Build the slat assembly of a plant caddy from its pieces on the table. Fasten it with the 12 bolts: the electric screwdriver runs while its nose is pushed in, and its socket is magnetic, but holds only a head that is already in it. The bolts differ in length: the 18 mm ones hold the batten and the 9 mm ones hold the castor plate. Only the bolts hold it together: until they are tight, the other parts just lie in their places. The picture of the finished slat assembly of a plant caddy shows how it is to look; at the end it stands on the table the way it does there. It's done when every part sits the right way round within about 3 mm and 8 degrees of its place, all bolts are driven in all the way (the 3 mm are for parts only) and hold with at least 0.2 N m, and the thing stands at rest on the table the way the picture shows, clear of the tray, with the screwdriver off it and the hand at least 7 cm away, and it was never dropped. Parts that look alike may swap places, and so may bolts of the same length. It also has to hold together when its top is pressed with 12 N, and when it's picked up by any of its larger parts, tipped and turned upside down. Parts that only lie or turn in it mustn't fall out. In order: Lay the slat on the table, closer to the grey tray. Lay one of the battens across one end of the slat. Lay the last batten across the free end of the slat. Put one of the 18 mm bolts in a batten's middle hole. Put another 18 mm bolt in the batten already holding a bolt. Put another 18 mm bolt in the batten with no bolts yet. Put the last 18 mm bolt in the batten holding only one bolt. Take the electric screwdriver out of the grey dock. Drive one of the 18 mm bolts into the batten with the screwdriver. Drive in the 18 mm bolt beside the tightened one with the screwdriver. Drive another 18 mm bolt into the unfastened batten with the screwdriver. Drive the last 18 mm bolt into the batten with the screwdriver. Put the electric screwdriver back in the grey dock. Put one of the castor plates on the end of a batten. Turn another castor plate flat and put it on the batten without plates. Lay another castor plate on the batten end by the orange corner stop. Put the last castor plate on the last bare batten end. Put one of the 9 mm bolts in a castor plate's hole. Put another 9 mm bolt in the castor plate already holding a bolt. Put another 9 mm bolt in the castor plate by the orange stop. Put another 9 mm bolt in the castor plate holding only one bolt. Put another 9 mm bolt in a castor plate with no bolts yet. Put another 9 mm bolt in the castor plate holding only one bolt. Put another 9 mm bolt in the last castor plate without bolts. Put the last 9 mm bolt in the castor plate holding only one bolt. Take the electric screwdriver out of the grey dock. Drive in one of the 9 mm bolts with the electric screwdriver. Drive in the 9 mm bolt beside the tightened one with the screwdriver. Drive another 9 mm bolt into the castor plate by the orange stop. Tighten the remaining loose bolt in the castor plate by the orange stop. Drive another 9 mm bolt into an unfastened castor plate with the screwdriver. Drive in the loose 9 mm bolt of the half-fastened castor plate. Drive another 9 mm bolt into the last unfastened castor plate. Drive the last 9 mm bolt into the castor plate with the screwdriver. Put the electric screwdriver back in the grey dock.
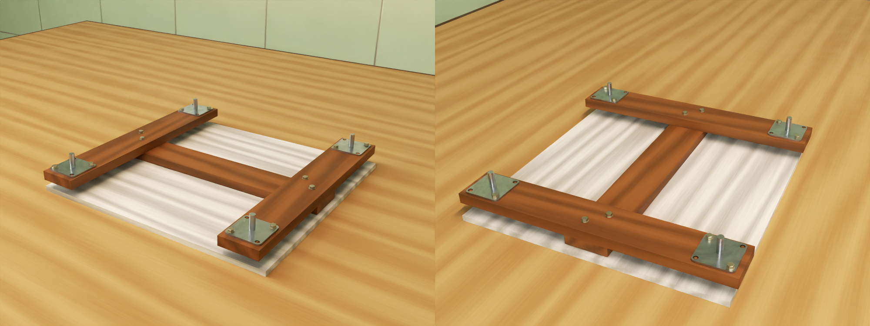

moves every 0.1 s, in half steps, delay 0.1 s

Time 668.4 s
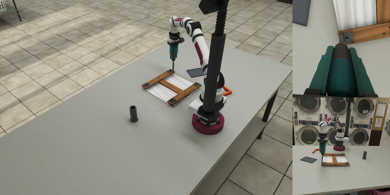C539 R537713618499600500410499456027

R500508500501500498500
R500508500
R500508500
R500510500
R500512500
